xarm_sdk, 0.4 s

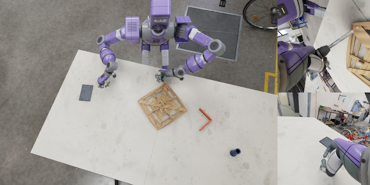R 411 -433 58, 31 7 -95, 27 -96 2, 0, tips 18 36 106, 18 58 108, 7 43 74, -10 40 66. L 408 -14 154, 59 -73 -34, 80 48 35, 0, tips 35 -64 103, 20 -37 68, 5 -36 68, -9 -33 61. Base. Camera 1170 -88 1689, -40 -4 -92, -1 100 -3
right.set_servo_cartesian([411.4, -432.9, 58.3, 179.1, -18.4, 16.2])
right.set_gripper_position(0)
right.move_thumb(17.5, 35.8, 106.3)
right.move_index(18.3, 57.8, 107.9)
right.move_middle(6.6, 43.4, 74.1)
right.move_ring(-10.0, 40.3, 66.0)
left.set_servo_cartesian([407.9, -14.3, 153.6, 134.8, 60.8, 79.7])
left.set_gripper_position(0)
left.move_thumb(35.4, -63.6, 102.5)
left.move_index(20.1, -37.0, 68.2)
left.move_middle(5.5, -35.9, 67.8)
left.move_ring(-9.1, -33.5, 61.3)
base.move(0.0, 0.0, 0.0)

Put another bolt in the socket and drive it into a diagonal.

right.set_servo_cartesian([401.6, -483.4, 55.6, 179.4, -16.5, -1.8])
right.move_thumb(17.3, 36.1, 106.2)
right.move_index(18.2, 57.5, 107.6)
right.move_middle(5.7, 43.3, 73.7)
right.move_ring(-10.0, 40.2, 65.8)
left.set_servo_cartesian([407.8, -14.3, 153.9, 135.2, 60.6, 80.1])
left.move_thumb(34.0, -64.3, 102.3)
left.move_index(21.6, -46.1, 55.3)
left.move_middle(5.1, -44.7, 60.5)
left.move_ring(-10.0, -41.1, 53.8)
base.move(0.1, 0.1, 0.0)
